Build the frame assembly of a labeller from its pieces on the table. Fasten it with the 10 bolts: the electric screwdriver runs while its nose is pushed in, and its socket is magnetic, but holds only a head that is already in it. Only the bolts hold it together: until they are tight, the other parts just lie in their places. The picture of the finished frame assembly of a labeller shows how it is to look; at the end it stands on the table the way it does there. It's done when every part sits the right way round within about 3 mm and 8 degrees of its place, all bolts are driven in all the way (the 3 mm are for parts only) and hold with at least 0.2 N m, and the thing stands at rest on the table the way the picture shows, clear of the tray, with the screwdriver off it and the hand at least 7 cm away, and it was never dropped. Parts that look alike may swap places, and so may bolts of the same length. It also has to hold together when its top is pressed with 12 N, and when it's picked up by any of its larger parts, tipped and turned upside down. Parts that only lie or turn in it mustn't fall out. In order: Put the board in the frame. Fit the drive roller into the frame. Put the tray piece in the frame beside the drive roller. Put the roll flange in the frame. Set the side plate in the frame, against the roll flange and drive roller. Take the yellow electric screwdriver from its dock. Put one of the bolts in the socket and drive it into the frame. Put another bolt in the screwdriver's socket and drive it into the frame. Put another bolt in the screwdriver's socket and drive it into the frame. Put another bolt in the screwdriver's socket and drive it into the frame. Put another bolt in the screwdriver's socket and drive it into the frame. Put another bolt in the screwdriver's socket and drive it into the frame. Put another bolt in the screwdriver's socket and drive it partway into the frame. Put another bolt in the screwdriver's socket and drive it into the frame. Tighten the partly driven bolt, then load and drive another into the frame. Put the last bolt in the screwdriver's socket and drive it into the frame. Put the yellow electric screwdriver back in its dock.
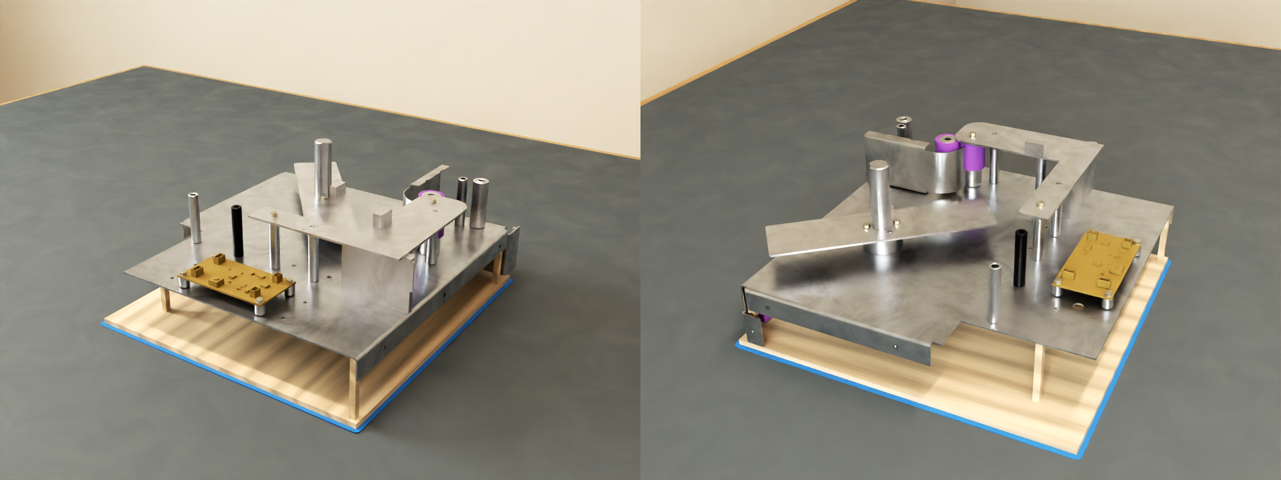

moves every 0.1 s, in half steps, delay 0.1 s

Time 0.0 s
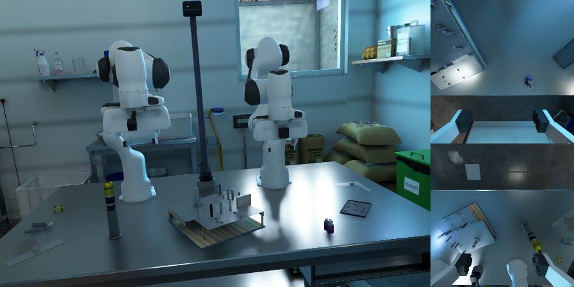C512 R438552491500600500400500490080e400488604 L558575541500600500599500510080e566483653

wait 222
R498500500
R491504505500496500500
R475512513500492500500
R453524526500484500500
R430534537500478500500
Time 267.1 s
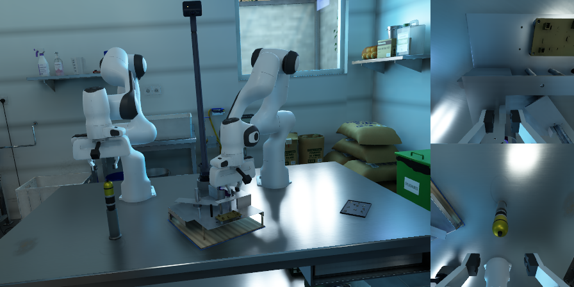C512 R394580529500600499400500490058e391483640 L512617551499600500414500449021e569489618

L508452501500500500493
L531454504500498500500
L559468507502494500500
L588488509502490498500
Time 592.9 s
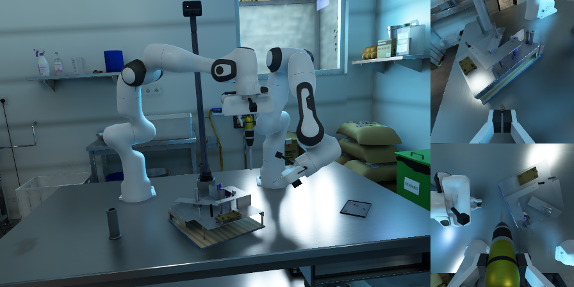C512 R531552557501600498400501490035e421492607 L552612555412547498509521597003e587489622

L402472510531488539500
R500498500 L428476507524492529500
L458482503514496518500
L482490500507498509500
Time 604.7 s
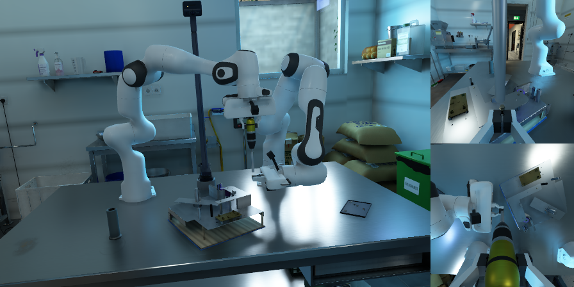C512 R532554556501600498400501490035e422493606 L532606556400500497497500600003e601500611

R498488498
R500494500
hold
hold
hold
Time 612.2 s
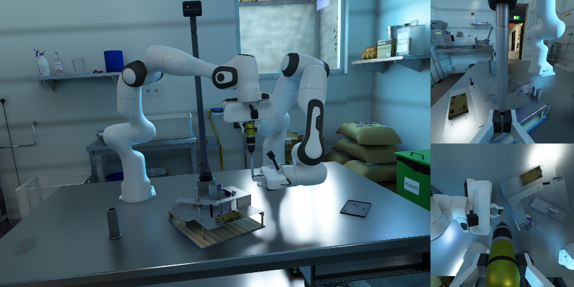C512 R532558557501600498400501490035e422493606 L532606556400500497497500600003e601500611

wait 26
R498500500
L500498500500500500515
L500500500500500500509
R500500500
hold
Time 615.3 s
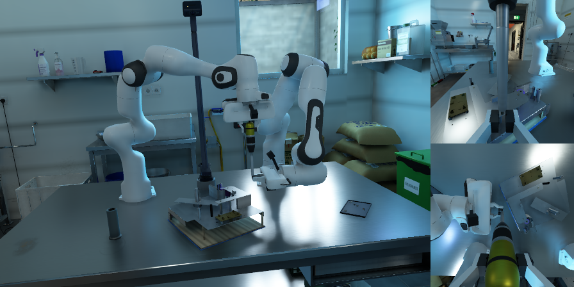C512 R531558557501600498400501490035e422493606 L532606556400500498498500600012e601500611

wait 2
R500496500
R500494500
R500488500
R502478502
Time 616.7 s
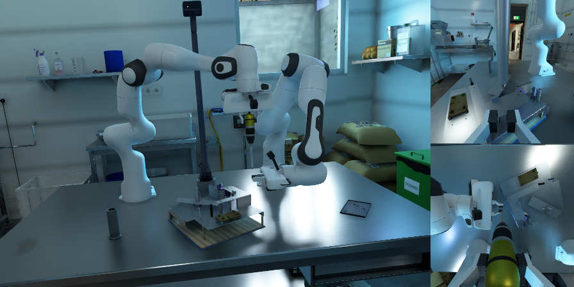C512 R532549557501600498400501490035e422492607 L532606556400500497497500600012e601500611

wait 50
L502500500500500500505
R490500501500502500500 L510502499498500496500
R478504501500506500500 L520506500495500491500
R449510496500512500500 L546512500488502481497
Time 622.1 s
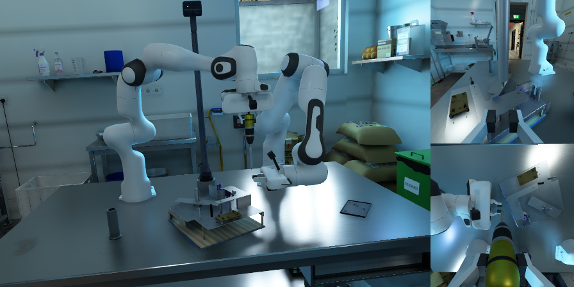C512 R530550557501600498400501491035e421492608 L534606556400502498498502600017e601500611

R421518494500518502500 L575522501480502470500
R398520490500524502500 L597526498475504461500
R390522491500526504500 L603526500473506457500
R386522492500528504500 L605528499470510455500
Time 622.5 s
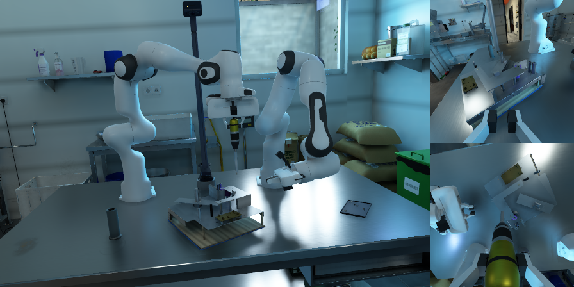C512 R513554556501600498400501506035e413487616 L550611556403523498502517599013e598495616

R386522494500526504500 L603530502472512455500
R388522494500526502500 L603530502474514455500
R396528493500524502500 L607530503476516455500
R417540496500520504500 L613530502476518453500
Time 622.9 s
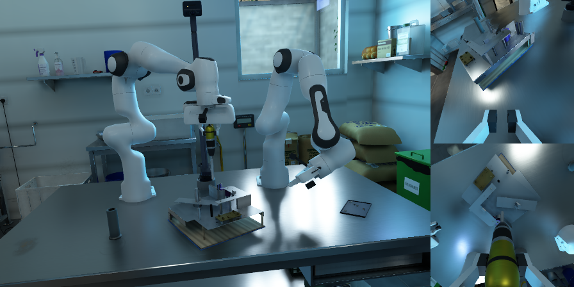C512 R489560554499600498403500525035e402483630 L572617557415552498518533593013e594491621

R443550499500514504500 L615530502478520452500
R474556499 L615530498480522454500
R494558497 L612528496480524454500
R502546500 L610528497482524454500e514504502
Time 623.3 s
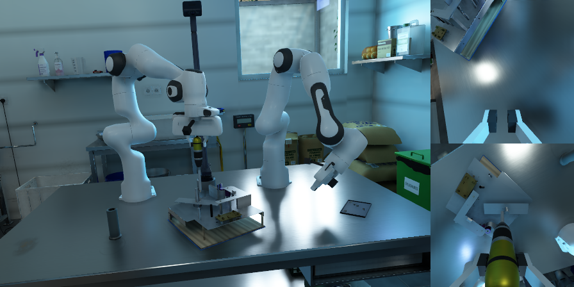C512 R479571553498600499406498533034e399483635 L596623557436576499543538582013e594491623

R500526502 L609528501484526454500
R500510500 L611530503488526453500
L611528503488528453500
L609528501490530453500
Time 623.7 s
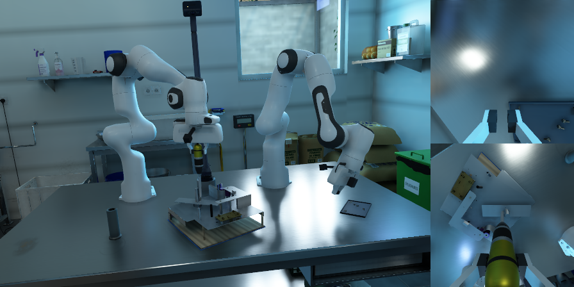C512 R479576553498600499406498533035e401483632 L620629557463593500569527568013e597492623

L607528499494528454500
L591532499497524460500
L575534501498520468500
L546528500497514478500
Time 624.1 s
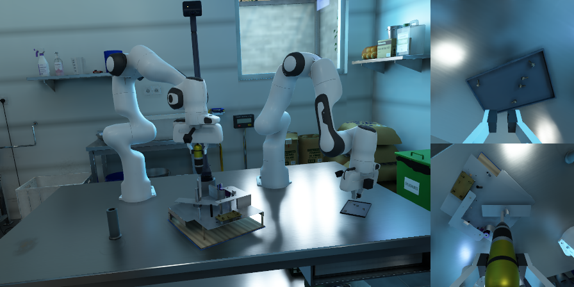C512 R479576553498600499406498533035e401483632 L640635557492600500585507552013e602496619

L524520501
L508510499500502496500
hold
hold
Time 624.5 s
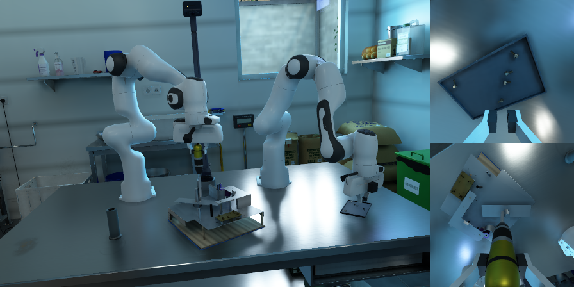C512 R479576553498600499406498533035e401483632 L645638557499600500588501547013e605499616

L500500502
hold
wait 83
R500500502 L500506500500506500500
R500502502 L500512500500512500500
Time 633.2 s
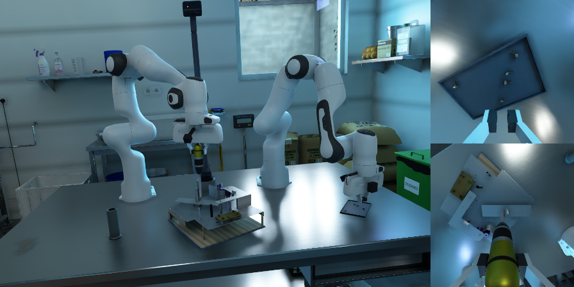C512 R479576553498600499406498533034e401483632 L645638558499600500588501547013e605499616

R499504504 L502522502500520500500
R497506504 L504526500500524500500
R496508502 L502522500500518500500
R498506500 L498512500
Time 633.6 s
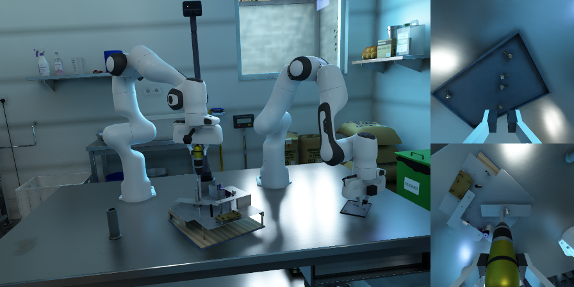C512 R479578554497600499406498533034e401483633 L646642558499600500594501535013e608501614

R498504500 L498508500498502498500
R500504500 L498512498500502500500
R500504500 L500512498
R500504502 L500508500
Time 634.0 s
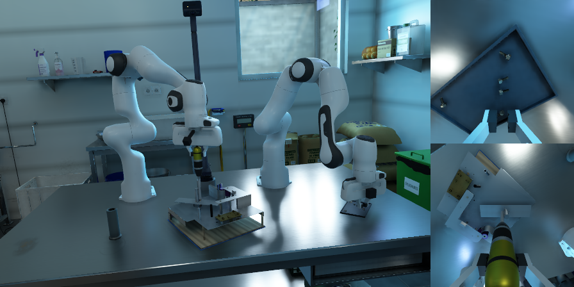C512 R478579554498600499406498533034e401483632 L645645557499600500595501531013e609503613

R500502500
hold
hold
hold
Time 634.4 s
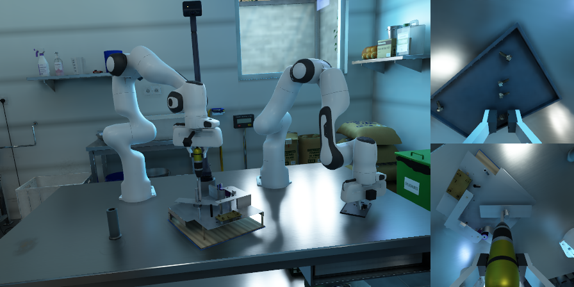C512 R478580554497600499406498533034e401483632 L645646557499600500595501531013e609503612

L500500500500500500497
L500500500500500500509
hold
L500500500500500500497
L500500500500500500497
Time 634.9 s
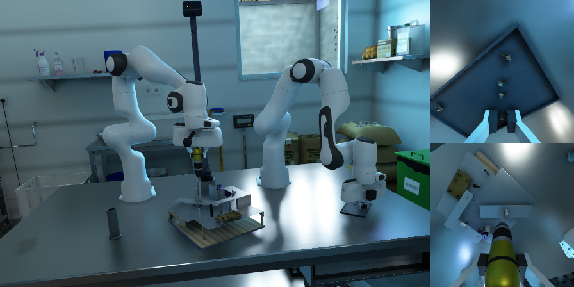C512 R478580554498600499406498533034e401483632 L645646557499600500595501531012e609503612

hold
L500500500500500500497
hold
hold
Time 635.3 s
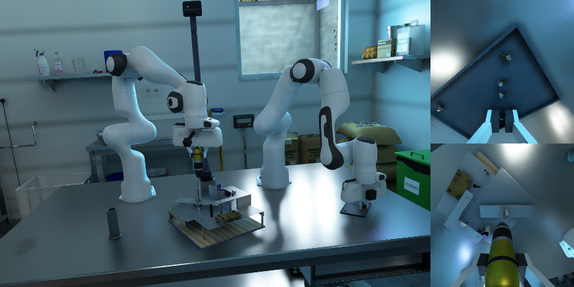C512 R478580554498600499406498533034e401483632 L645646557499600500595501531006e609503612

L500500500500500500509
hold
hold
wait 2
L496498500
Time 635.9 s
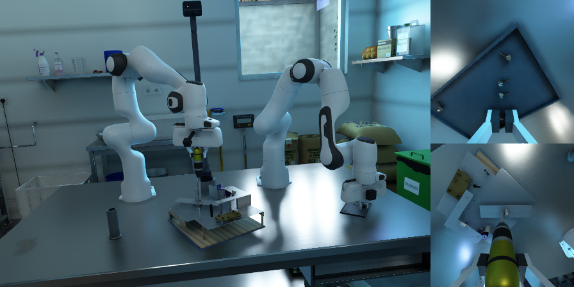C512 R478580554498600499406498533034e401483632 L645646557499600500595501531007e609503612

L492496503
L489494505
L485498508
L483500508
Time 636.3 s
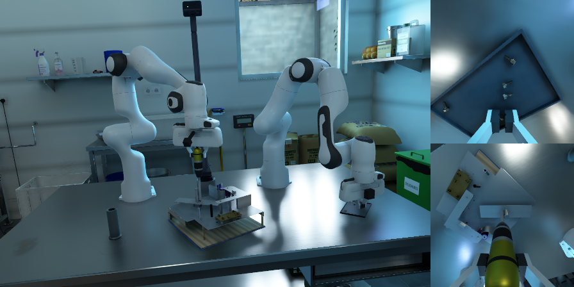C512 R478580554498600499406498533034e401483632 L644645558499600500595501531007e608502613

L487502508
L493502505
L496506502
hold
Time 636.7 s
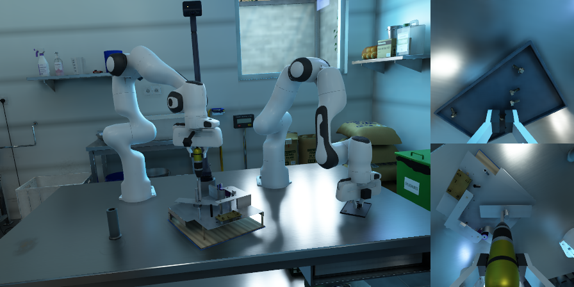C512 R478580554498600499406498533034e401483632 L641645560499600500595501531007e607502613

hold
L500502500500500500515
L500502500500500500505
hold
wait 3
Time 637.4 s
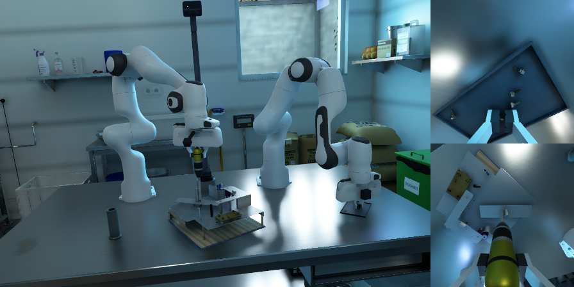C512 R478580554498600499406498533034e401483632 L641646560499600500595501531007e608502613

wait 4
L500498500
L500498498
L501498496
L503498490
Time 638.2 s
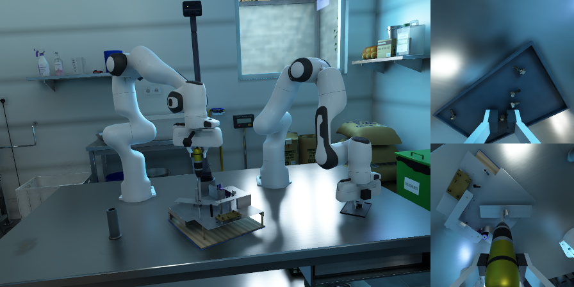C512 R478580554498600499406498533034e401483632 L641646560499600500595501531012e608502613

L506498485
L506498481
L506498481
L504498485
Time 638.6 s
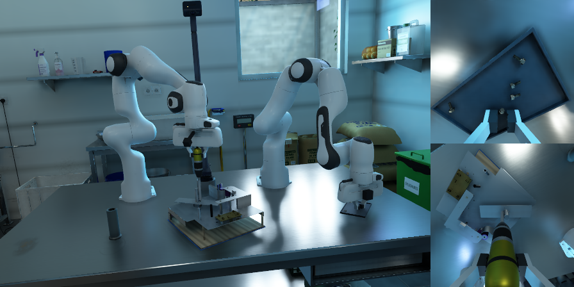C512 R478580554498600499406498533034e401483632 L642646557499600500595501531012e608503612

L503498494
hold
hold
hold
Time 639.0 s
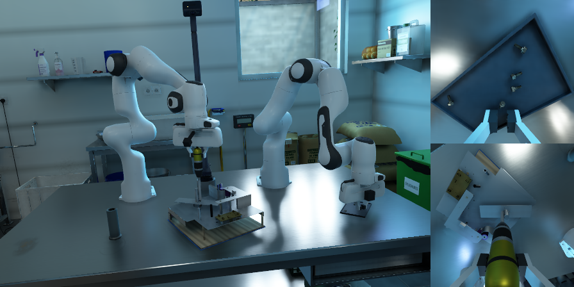C512 R478580554498600499406498533034e401483632 L643645555499600500595501531012e608503611

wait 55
L500502500
L500502502500502500500
L500504502
L500504502500502500500
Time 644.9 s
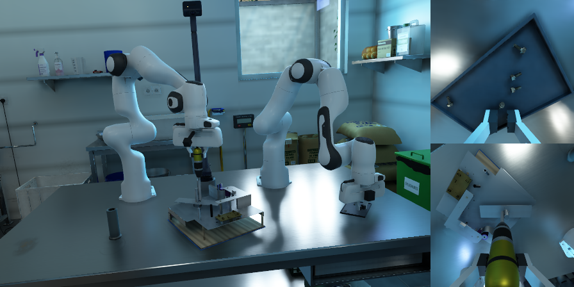C512 R478580554498600499406498533034e401483632 L643645555499600500595501530012e608503611

L498504500
hold
hold
hold
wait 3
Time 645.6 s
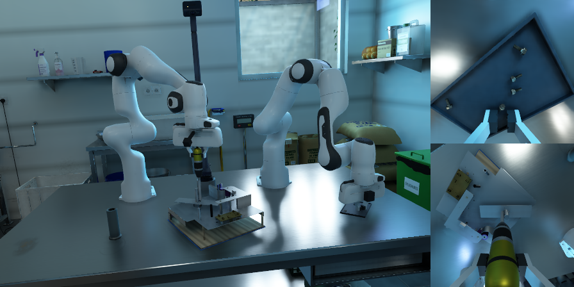C512 R478580554498600499406498533034e401483632 L642646555499600500595501530012e608504611

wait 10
L500500500500500500497
hold
hold
hold
L500500500500500500497
hold
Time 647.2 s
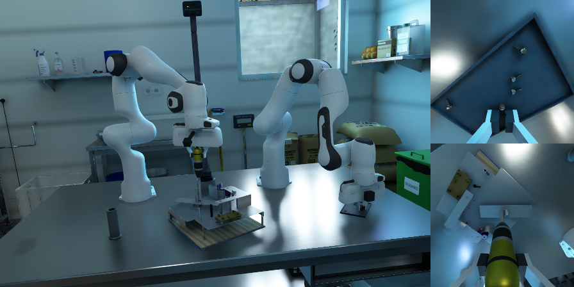C512 R478580554498600499406498533034e401483632 L642646555499600500595501530007e608504611

hold
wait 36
R500500500
R500506500
R500510500
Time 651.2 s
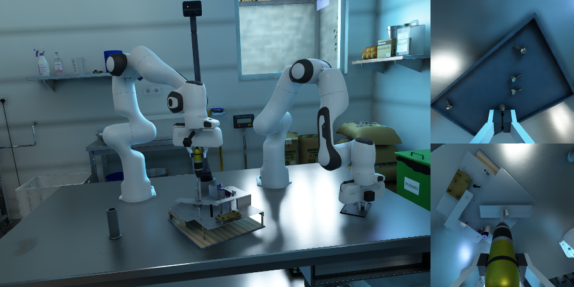C512 R478580554498600499406498533034e401483632 L642646555499600500595501530002e608504611

R500512500
R500514500
hold
hold
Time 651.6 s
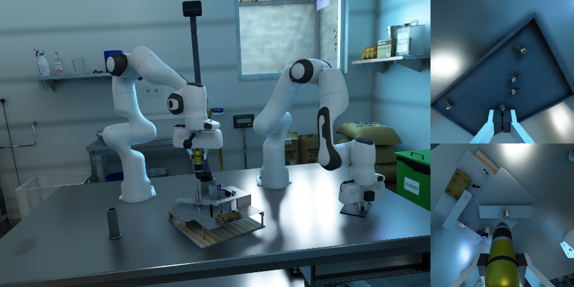C512 R479582554497600499406498533034e401483631 L642646555499600500595501530002e608504611

hold
hold
R500510502
R500512502
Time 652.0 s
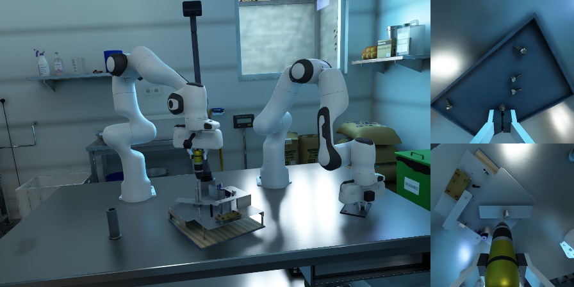C512 R479582554497600499406498533034e402483631 L642646555499600500595501530002e608504611

hold
hold
hold
R498512500
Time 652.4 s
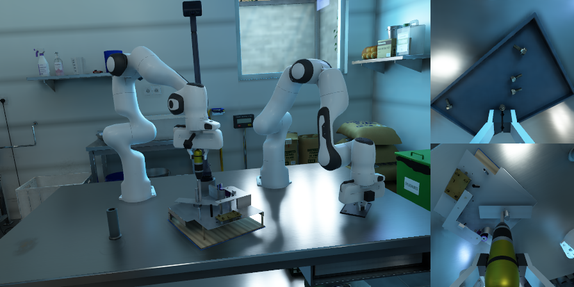C512 R479582554497600499406497533034e402483631 L642646555499600500595501530002e608504611

hold
hold
hold
hold
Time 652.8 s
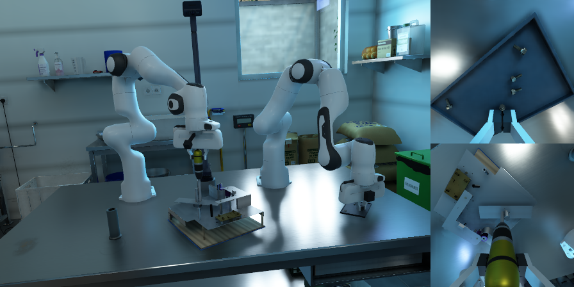C512 R479582554497600499406498533034e402483630 L642646555499600500595501530002e608504611

hold
hold
hold
hold
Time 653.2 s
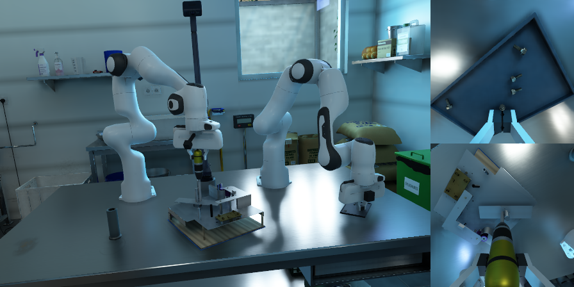C512 R479582554497600499406498533034e402483630 L642646555499600500595501530002e608504611

hold
hold
hold
hold
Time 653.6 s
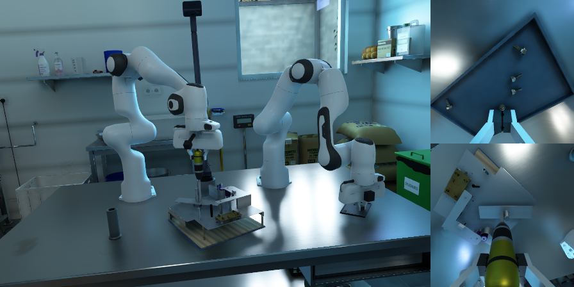C512 R479582554497600499406498533034e402483630 L642646555499600500595501530002e608504611

R500512500
hold
hold
R498510502
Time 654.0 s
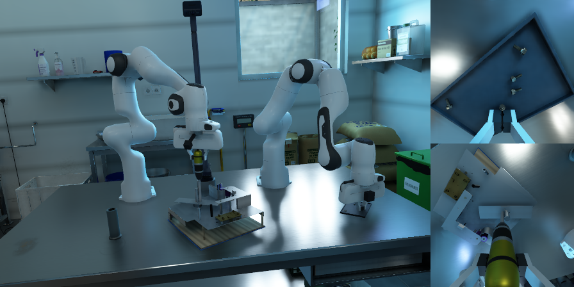C512 R479582554497600499406497533034e402483630 L642646555499600500595501530002e608504611

hold
hold
hold
hold
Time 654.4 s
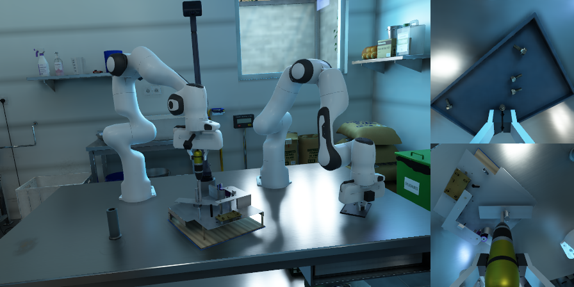C512 R479583554497600499406498533034e402483630 L642646555499600500595501530002e608504611

R500510500
hold
hold
hold
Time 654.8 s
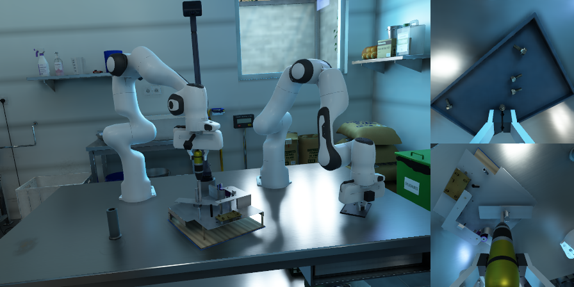C512 R479583554497600499406497533034e402483630 L642646555499600500595501530002e608504611

hold
hold
hold
hold
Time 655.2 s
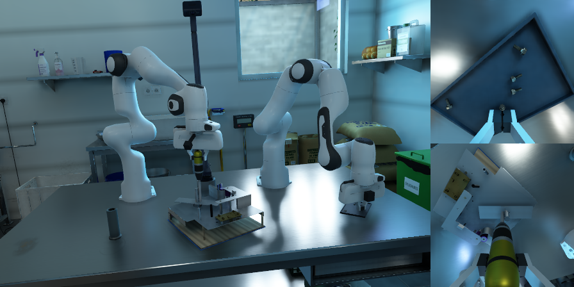C512 R479583554497600499406497533034e402483630 L642646555499600500595501530002e608504611

hold
hold
hold
R498510500
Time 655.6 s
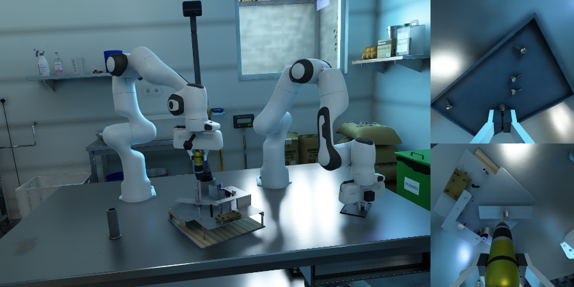C512 R479583554497600499406498533034e402483630 L642646555499600500595501530002e608504611

R498512500
hold
hold
hold
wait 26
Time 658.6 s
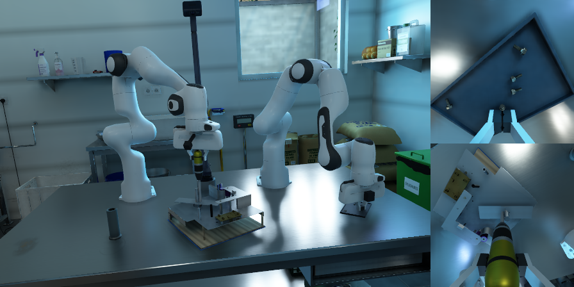C512 R479583554497600499406498533034e402483630 L642646555499600500595501530002e608504611

hold
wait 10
R500510502 L500494500
R500506502 L500488500
R500498502 L494474501498498502500
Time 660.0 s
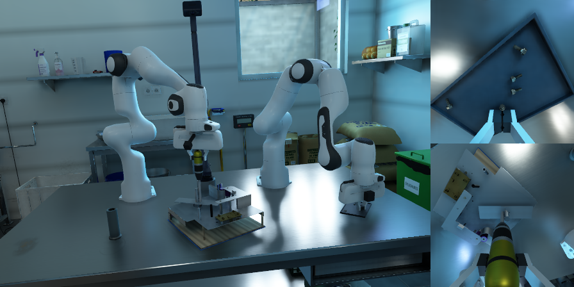C512 R479583554497600499406497533034e402483630 L642646555499600501595501530002e608503611

R500488502 L482460502499494506500
R502470502 L456454501502486516500
R504448501 L428460503503476526500
R508426501 L404466506504468534500
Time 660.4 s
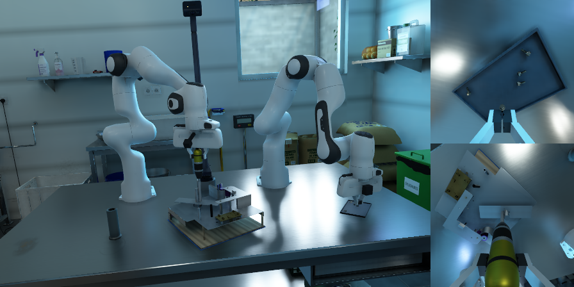C512 R479580554497600498406498533034e401483632 L638638555494600500594506535002e605498616

R512418503500498500500 L388468508507464537500
R532424502500492500500 L384468504509464541500
R559440501500486500500 L385466498513466543500
R585460502500482500500 L388464494515466542500
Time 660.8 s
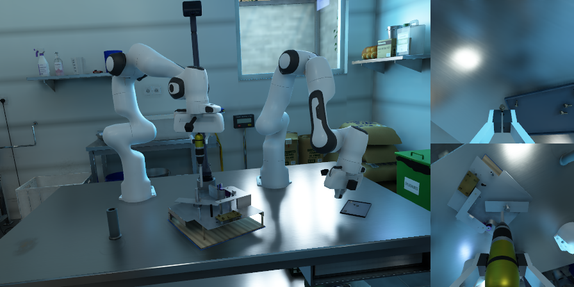C512 R482564555498600498405499531035e399483635 L616631556469595499578526557002e598493622

R601470502500478498500 L386462494517468542500e477488513
R607474503500474496500 L387464498519468542500
R605474503500474496500 L389466499523470541500
R605470505500474496500 L387466502525472543500
